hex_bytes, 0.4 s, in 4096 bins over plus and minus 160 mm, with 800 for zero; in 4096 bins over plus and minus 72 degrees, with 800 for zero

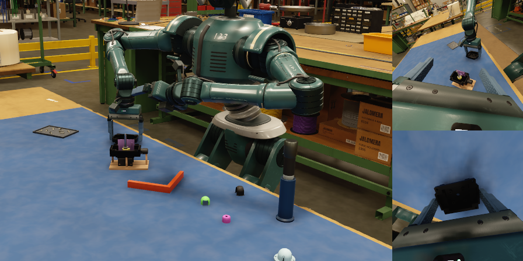R -246 593 1813, 1 100 0, -100 1 10, 98. L -126 376 1519, -59 31 74, 78 47 42, 110. Base. Camera 1377, 1 30 96, 100 -2 0

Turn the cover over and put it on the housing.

8008067EB8007FC7FF465800800800800800800000800800800
